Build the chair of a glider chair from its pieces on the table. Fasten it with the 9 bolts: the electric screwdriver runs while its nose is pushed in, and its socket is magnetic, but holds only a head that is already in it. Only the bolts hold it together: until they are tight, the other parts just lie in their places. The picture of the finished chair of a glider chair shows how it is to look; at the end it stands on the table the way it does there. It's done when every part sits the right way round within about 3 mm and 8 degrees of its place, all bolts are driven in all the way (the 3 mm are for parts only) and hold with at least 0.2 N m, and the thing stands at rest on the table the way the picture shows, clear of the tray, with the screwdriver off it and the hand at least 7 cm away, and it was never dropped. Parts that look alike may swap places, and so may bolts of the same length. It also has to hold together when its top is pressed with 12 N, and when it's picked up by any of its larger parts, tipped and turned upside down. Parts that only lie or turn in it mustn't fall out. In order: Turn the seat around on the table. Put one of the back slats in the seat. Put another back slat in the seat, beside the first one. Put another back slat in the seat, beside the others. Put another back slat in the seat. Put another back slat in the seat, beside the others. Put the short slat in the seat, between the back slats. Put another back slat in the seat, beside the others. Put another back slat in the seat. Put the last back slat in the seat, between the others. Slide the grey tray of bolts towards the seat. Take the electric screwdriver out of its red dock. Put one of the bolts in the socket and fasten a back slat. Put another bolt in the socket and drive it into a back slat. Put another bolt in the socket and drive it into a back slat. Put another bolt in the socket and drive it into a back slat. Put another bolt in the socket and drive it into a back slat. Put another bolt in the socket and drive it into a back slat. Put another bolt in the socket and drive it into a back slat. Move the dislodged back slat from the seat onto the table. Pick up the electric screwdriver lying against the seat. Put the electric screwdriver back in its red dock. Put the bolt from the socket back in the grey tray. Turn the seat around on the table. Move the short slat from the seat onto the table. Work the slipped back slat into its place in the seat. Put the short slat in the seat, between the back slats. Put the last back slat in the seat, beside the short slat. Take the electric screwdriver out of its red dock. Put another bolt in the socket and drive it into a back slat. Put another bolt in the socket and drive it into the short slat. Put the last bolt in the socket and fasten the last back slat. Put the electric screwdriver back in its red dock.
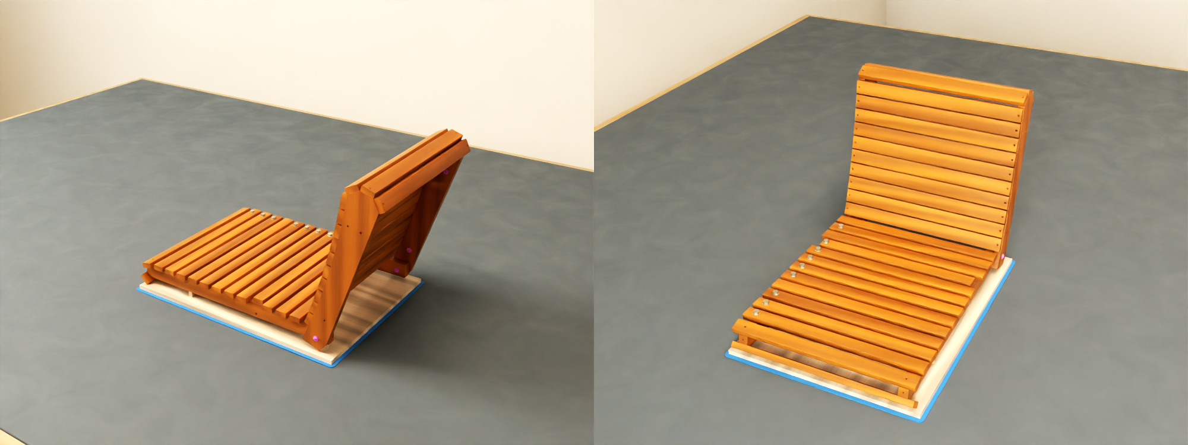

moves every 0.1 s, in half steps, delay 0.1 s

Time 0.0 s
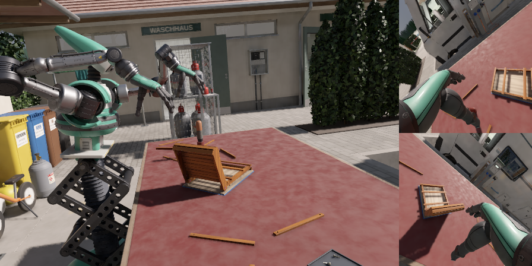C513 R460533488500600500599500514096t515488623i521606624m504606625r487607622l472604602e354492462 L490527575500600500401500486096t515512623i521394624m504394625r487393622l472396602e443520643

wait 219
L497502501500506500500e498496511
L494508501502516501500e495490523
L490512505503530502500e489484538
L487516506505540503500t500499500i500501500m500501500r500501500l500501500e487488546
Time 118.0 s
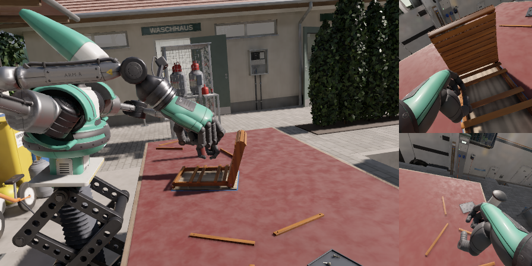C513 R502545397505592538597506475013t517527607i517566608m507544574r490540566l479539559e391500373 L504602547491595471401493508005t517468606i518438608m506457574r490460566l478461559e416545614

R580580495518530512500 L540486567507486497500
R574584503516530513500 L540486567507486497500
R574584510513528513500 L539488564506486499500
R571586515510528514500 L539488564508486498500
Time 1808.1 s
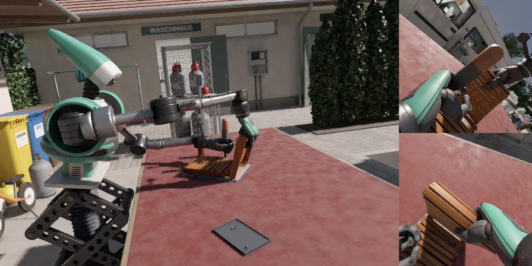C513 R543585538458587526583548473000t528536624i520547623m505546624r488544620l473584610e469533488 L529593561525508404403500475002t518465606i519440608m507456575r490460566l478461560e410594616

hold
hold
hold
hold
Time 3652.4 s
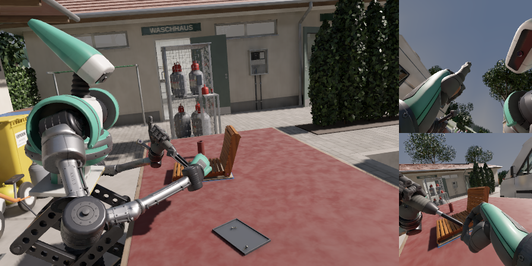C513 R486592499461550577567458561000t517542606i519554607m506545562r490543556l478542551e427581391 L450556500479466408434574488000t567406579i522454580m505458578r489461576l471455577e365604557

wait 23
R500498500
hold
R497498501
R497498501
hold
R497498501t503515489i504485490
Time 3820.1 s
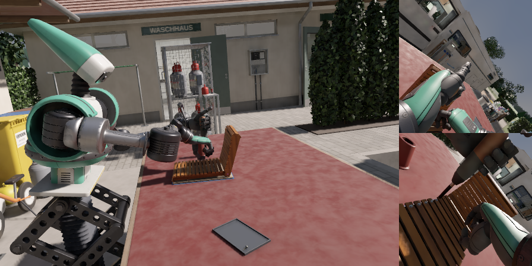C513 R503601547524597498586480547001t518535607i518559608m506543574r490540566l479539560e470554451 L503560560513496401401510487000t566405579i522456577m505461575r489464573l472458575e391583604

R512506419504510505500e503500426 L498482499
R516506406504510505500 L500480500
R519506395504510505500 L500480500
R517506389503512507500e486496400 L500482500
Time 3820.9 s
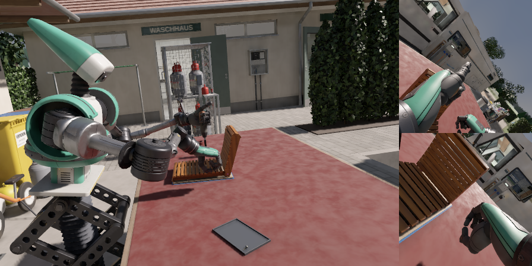C513 R508604508518598501593483533000t518538607i519554609m506543574r490540566l479539560e466554416 L504554560514495401401510486000t566405579i522456577m505461575r489464573l472458575e391580606

R516510391503512507500t500503499i500497499 L498488499
R516510391503510507500t500504500 L500490500
R517508389504510505500t500500499i500498499e449480421 L500492500
R517506389504512505500t501506496i502492496m500500498r500501498l500500498
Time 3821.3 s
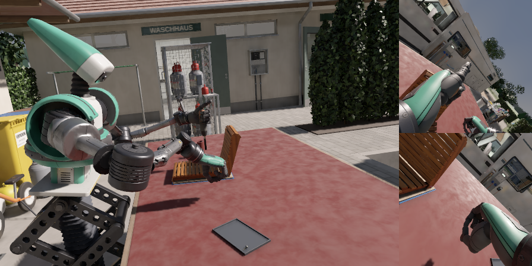C513 R512606486514599502596486526000t518541607i519553608m506543574r490540566l479539560e458552399 L504552560514495401401510486000t566405579i522456577m505461575r489464573l472458575e391580606

R516508391504512505500t502513491i503486491m500500497r500500497l501500497
R519508391503512507500t503518488i503483487r500500497
R517508389503512507500i501485488m501500497r500500497l501501497
R516506388506512506500i503484488m501500497r500500497
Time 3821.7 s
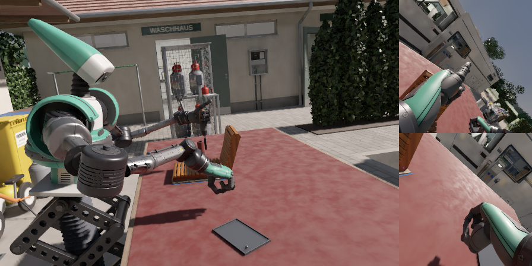C513 R515608464510599503598490517000t516541605i520550607m506543571r490540563l479539557e446548385 L504552560514495401401510486000t566405579i522456577m505461575r489464573l472458575e392580607

R517506387506512506500t504517489m500500497r500500497l500500498
R517508387504512505500m500500497r500500497l500500498e448472466
R517508389504512505500m500500497l500500498
R517508389504512505500m500500497r500501497l500501498
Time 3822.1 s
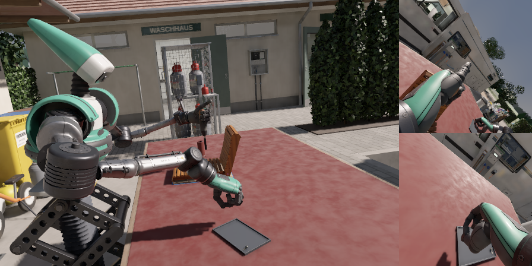C513 R519609439506600506599493508000t516541606i519550608m507543567r490540559l479540554e432542375 L504552560514495401402510486000t566405579i522456577m505461575r489464573l472458575e391579606

R515510393503512507500m500500497l500501498
R515510397504510505500
R514510406504510505500m500501498r500501499l500501499
R512510417502510504500l500501499 L498496499503500499500
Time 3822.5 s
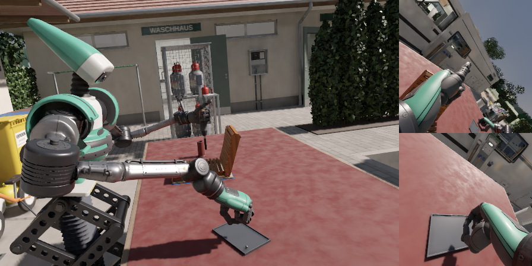C513 R521611421503600508600497501000t516541606i519550608m507543564r490541557l479541552e427540373 L504552560514495401401510486000t566405579i522456577m505461575r489464573l472458575e391579606

R510512430502508504500m500501499r500501499
R507518445m500501499r499501499
R505524460502504501500r499502499
R503526481
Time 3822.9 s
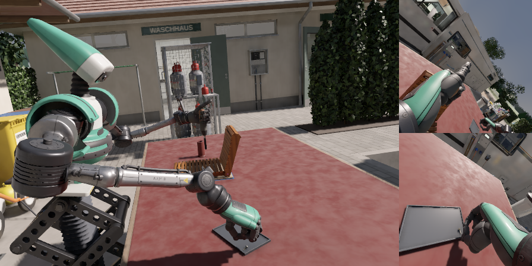C513 R523615408501599510600499497000t516541606i519550608m507545563r490542556l478542551e424539371 L504552560514496401402510486000t566405579i522456577m505461575r489464573l472458575e391579607

R502522494r500501500
hold
hold
hold
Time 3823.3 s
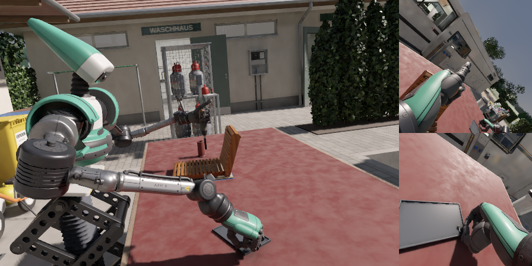C513 R524618406501599510600499496000t516541606i519550608m507545563r490543556l478542551e425540372 L504552560514496401402510486000t566405579i522456577m505461575r489464573l472458575e391579607

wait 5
R500502500
R500506500
R500512500
R500512500
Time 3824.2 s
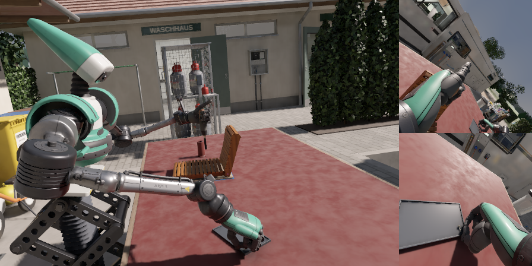C513 R524619406501599510600499496000t516541606i519550608m507545563r490543556l478542551e425540372 L504552560514496401402510486000t566405579i522456577m505461575r489464573l472458575e391579607

R500508500
R499502504
R500500507
R501500510
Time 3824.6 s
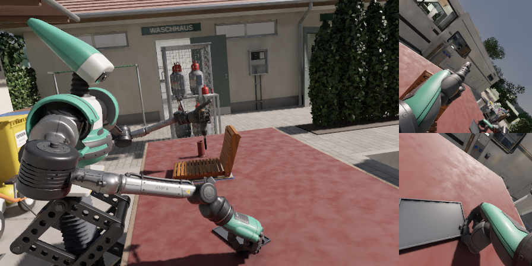C513 R524621407501599510600499496000t516541606i519550608m507545563r490543556l478542551e426541372 L504552560514496401402510486000t566405579i522456577m505461575r489464573l472458575e391579607

R501498510
R500498512
R500498512
R500498512
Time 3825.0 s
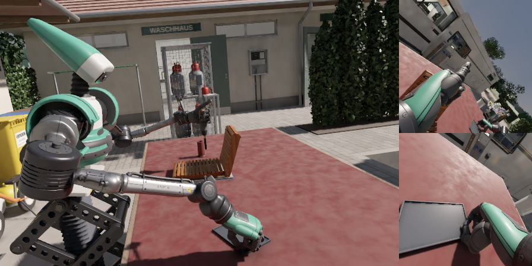C513 R524621409501599510600499496000t516541606i519550608m507545563r490543556l478542551e426541372 L504552560514496401402510486000t566405579i522456577m505461575r489464573l472458575e391579607

R500498512
R501500510
R501500510
R501500510
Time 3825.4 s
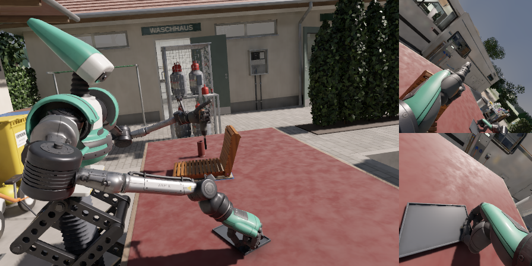C513 R524621411502599510600499496000t516541606i519550608m507545563r490543556l478542551e427541373 L504552560514496401402510486000t566405579i522456577m505461575r489464573l472458575e391579607

R499496509
R499490502
R500478493i503485488
R499464490t503510494i502492493m500499503r500498502l500499501
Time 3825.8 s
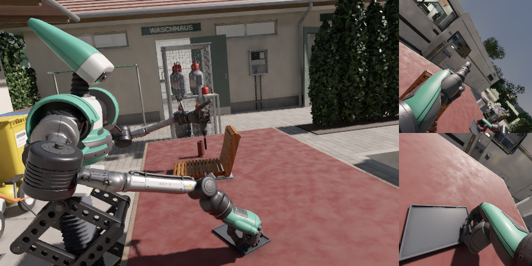C513 R524619412501599510600499496000t516541606i519550608m507545563r490543556l478542551e428541373 L504552560514496401402510486000t566405579i522456577m505461575r489464573l472458575e391579607

R498452489t502500498i500502498m500499504r500496505l501498505
R497448491t501495501i499508500m500499508r500498508l501497506
R498452492t501494502i499507501r500499507l501499506
R499470497t500495502
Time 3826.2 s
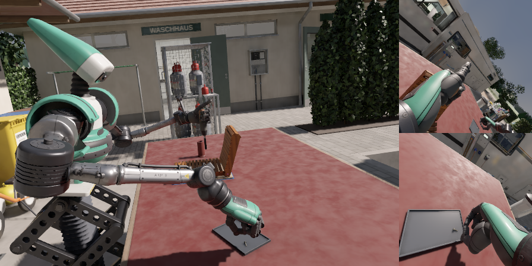C513 R524610410502599510600499496000t517539605i519555607m507544569r490540562l479539556e425539372 L504552560514496401402510486000t566405579i522456577m505461575r489464573l472458575e391579607

Rm500500502r500500502l500500502
Rm500500502r500500501
Rm500500502r500500501l500500501
Rm500500502
R498500499
hold
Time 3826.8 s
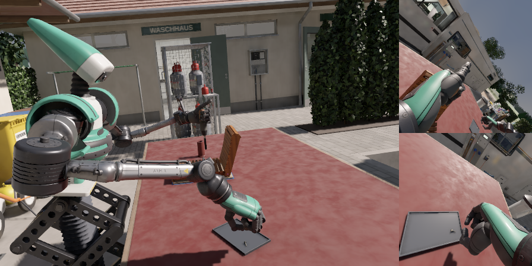C513 R524608410501599510600499496000t517536607i518558608m507544574r490540566l479539559e424538371 L504552560514496401402510486000t566405579i522456577m505461575r489464573l472458575e391579607

hold
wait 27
R500502500505496503500
R499508502514488507500
R499514504525478509500
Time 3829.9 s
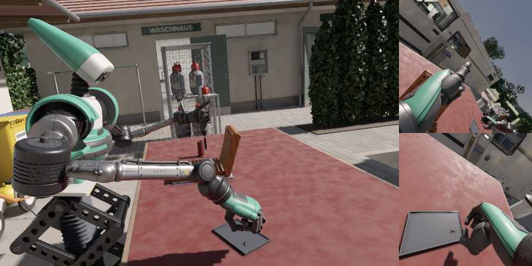C513 R524608410500599512600500497000t517536607i518558608m507544574r490540566l479539559e424538371 L503552560514496401402510486000t566405579i522456577m505461575r489464573l472458575e391579607

R499518504529474510500
R501520506527478506500
R499526509515488503500
R497534508
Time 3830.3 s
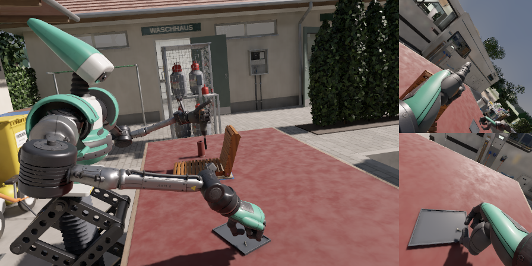C513 R524612412491595529599505513000t517536607i518558608m507544574r490540566l479539559e426540372 L504552560514496401402510486000t566405579i522456577m505461575r489464573l472458575e391579607

R497540505 L499498502
R499536502e511504505
hold
hold
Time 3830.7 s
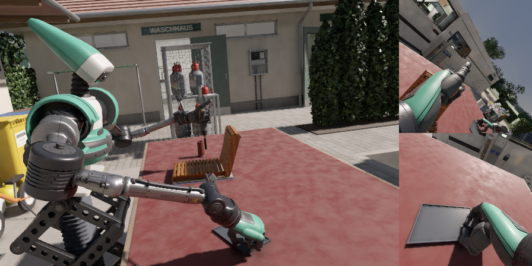C513 R523620413491595530599505514000t517536607i518558608m507544574r490540566l479539559e428542373 L504552560514496401402510486000t566405579i522456577m505461575r489464573l472458575e391579607

hold
R497500501
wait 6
R500502500
R501506498503500499500
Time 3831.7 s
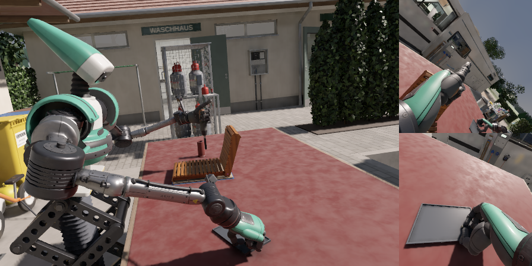C513 R523620413491595529599505514000t517536607i518558608m507544574r490540566l479539559e428541373 L504552560514496401402510486000t566405579i522456577m505461575r489464573l472458575e392579607

R500508500
R500506500
R500504500 L498498499
hold
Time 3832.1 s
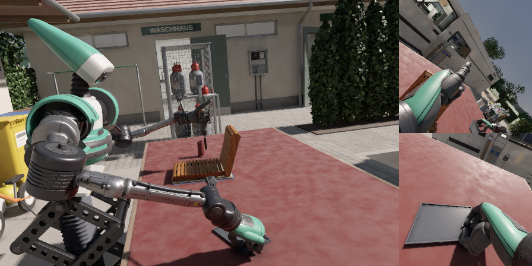C513 R523621413491595531599505514000t517536607i518558608m507544574r490540566l479539559e429542373 L504552560514496401402510486000t566405579i522456577m505461575r489464573l472458575e392579607

R498504499
hold
R500500500
hold
hold
R498500499
Ri499501501
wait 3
R500504500t500502500i500499500
Rt500501499i500498499
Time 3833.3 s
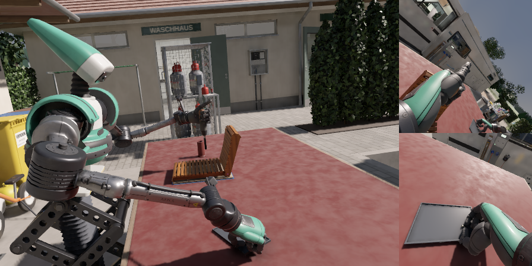C513 R523621413491595531599505514000t517536606i518558608m507544574r490540566l479539559e429542374 L503552560514496401402510486000t566405579i522456577m505461575r489464573l472458575e391579607

R498506499t501504498i501496498m500500498r500500498l500500498
Rt501505497i501495497m500500497r500500497
R497506501m500500497l501500497
Rt500503499i500497500m500500497r500500497
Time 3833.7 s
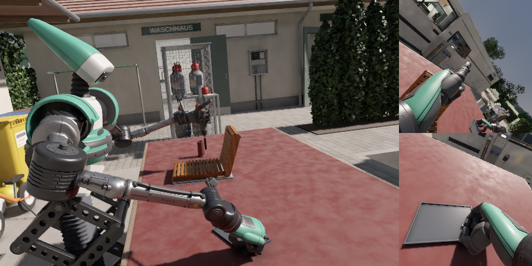C513 R523622413491595531599505514000t518539604i519554605m507544571r490540564l479539558e429542374 L503552560514496401402510486000t566405579i522456577m505461575r489464573l472458575e391579607

Rt500503499m500500497r500500497l501501498
R500500500m500500497l500500498
R498498499t500504498i500497499m500500497r500500497l500500498
R498494499m500500497l500500498
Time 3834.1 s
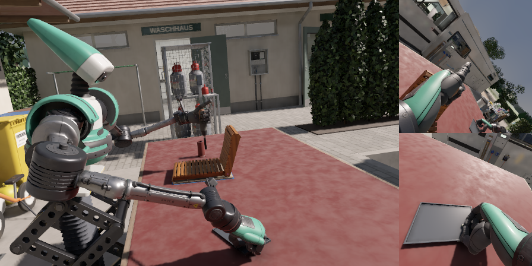C513 R524622413491595531599504514000t518540605i519553606m507544568r490540561l479540555e429542374 L503552560514496401402510486000t566405579i522456577m505461575r489464573l472458575e391579607

R498488499i501496499m500500497r500501497l500501498
R500484500t501505498m500500497l500501498
R499482502m500501498r500501498l500501498
R500482500m500501498r500501498
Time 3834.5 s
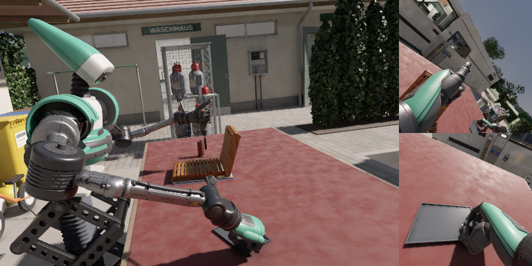C513 R523620413491595531599505514000t518540605i520553607m507544565r490541558l479540553e428542373 L503552560514496401402510486000t566405579i522456577m505461575r489464573l472458575e391579607

R500482500i500496498l500501499
R500488500r500501499l500501499
Rr500502499
hold
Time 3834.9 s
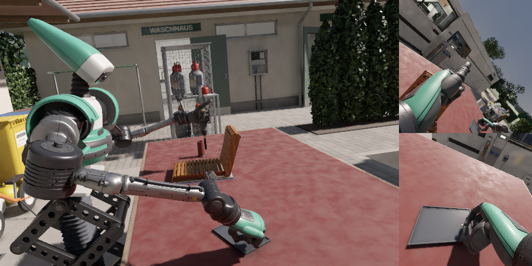C513 R523617413491595531599505514000t518540606i519553607m507545563r490542556l478542551e428541373 L503552560514496401402510486000t566405579i522456577m505461575r489464573l472458575e391579607

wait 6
Ri501495497
hold
hold
hold
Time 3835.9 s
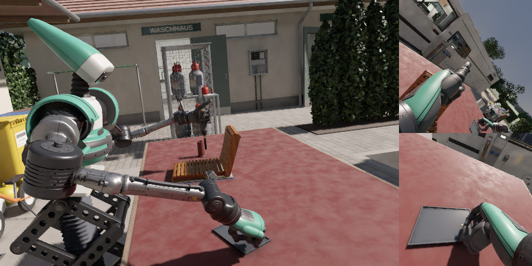C513 R523617413491595531599505514000t518540606i519553607m507545563r490543556l478542551e428541373 L503552560514496401402510486000t566405579i522456577m505461575r489464573l472458575e391579607

hold
hold
hold
hold
hold
hold
hold
hold
hold
hold
Rt500505498
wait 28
R499492502t501509495i502491494m500500501r499500501l500500501 L496496495
R498478503501498503500t502514491i503486490 L489494488499504497500
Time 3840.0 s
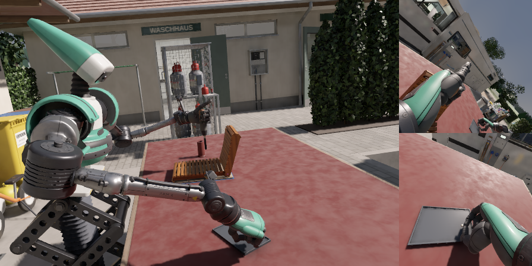C513 R523617413491595531599505514000t518540606i519553607m507545563r490543556l478542551e428541373 L503552560514496401402510486000t566405579i522456577m505461575r489464573l472458575e391579607

R492468516504496505500t502516489i503485488 L481492478497506493500
R483466537508494510500t502517489i504484488 L472490470494510491500
R473470559512490515500m500500499r500500499l501500499 L464486460490512489500
R468474575516486520500 L457484453489514488500
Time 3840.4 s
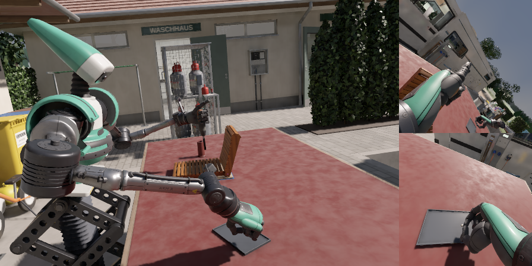C513 R522612416487594533598508516000t518540606i519553607m507545564r489543557l478542552e427540373 L500551556510493401401513489000t566405579i522456577m505461575r489464573l472458575e390582605

R461478585521484523500 L452484445488516485500
R459478588522482524500 L448482440487518484500
R458480590521480526500 L445482438485518483500
R460480594521478526500 L443482437487518484500e487532461
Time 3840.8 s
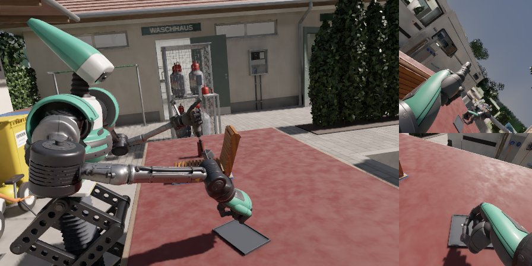C513 R514607432470586542594519528000t518540606i519553607m507545563r490543556l478542551e430541374 L491547546498483401402522498000t566405579i522456577m505461575r489464573l472458575e388589598

R460480594521478526500 L443482437487518484500
R459480592521478526500e538510522 L443480437485518483500
R457480591522478524500 L445480435486518481500
R458480590522476524500 L446480436488520482500e499524458
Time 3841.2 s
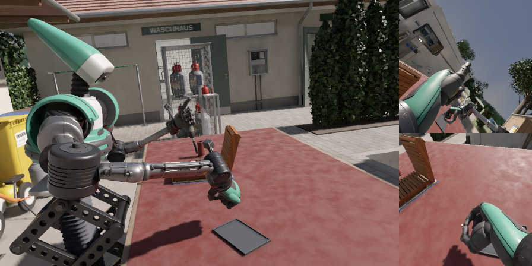C513 R505603452449572547584530545000t518540606i519553607m507545563r490543556l478542551e437543378 L479543534484474405406533506000t566405579i522456577m505461575r489464573l472458575e386595589

R457480591522474524500 L448480437488520482500
R459480592522474524500 L448482440487518484500
R460482591522474524500 L451484444488516485500e498516463
R461484585521476523500 L457486448490514486500
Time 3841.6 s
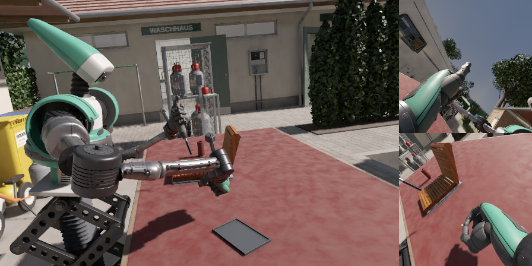C513 R496598470431555546569534563000t518540606i519553607m507545563r490543556l478542551e445548384 L468540521469467411412545514000t566405579i522456577m505461575r489464573l472458575e385600580

R467484576518478519500 L464492453492512487500
R470488568516480515500 L475504455492510490500
R473488559515482514500e530516541 L485512461495508492500
R477490550511484512500 L498520470
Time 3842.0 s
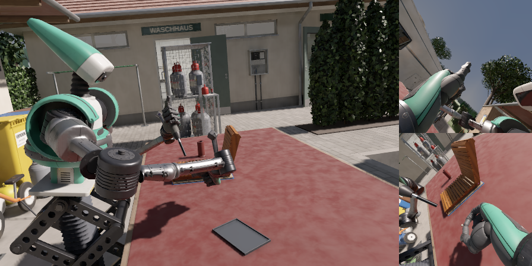C513 R489595485417539540553533578000t518540606i519553607m507545563r490543556l478542551e453553393 L460538512459464416417553518000t566405579i522456577m505461575r489464573l472458575e385603573

R481490540511486509500i504484487 L506522480499502497500
R484494532507490507500 L509520487
R489496521506494506500 L504514491
R495496511
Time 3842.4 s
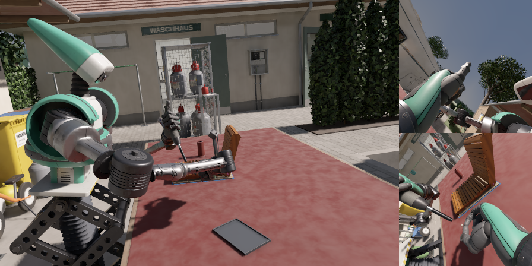C513 R484593494411530534543531585000t518540606i519553607m507545563r490543556l478542551e457556400 L460543507456463418418554519000t566405579i522456577m505461575r489464573l472458575e386604569

R498498503
hold
hold
L500498500
L500498500499500497500
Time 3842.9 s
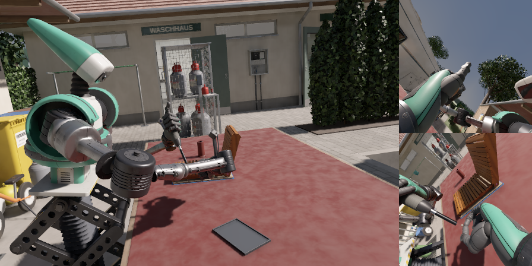C513 R484593495410528533541531586000t518540606i519553607m507545563r490543556l478542551e458557401 L460544506456463418418554519000t566405579i522456577m505461575r489464573l472458575e386604568

hold
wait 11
Rt502517490
hold
hold
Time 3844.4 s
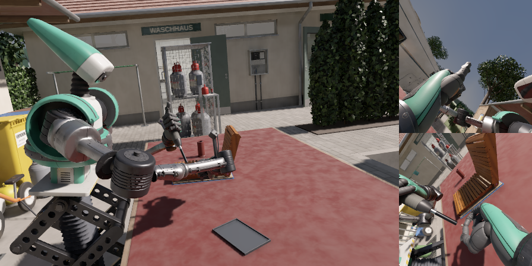C513 R484593495410528533541531586000t518541606i519553607m507545563r490543556l478542551e457557401 L461544506456463418419555519000t566405579i522456577m505461575r489464573l472458575e386604568

Ri504483487
Rt502516489
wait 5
R498500499502504497500
R496498499504510493500
